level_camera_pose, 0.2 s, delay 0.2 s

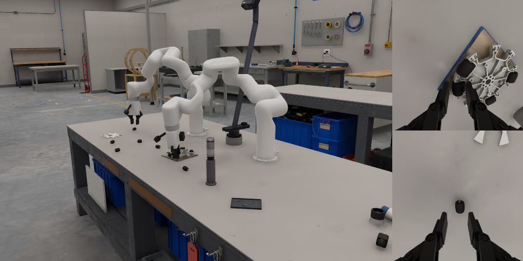R -456 514 2439, 0 100 0, -91 0 41, 38. L -117 542 1744, 8 96 27, 19 -28 94, 31. Camera 1344, -1 24 97, 100 2 0
R386629860500600500409500541038 L471636686508596527519472594031

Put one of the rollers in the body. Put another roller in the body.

R385635860500600500407500536038 L471631686508596527519472594031
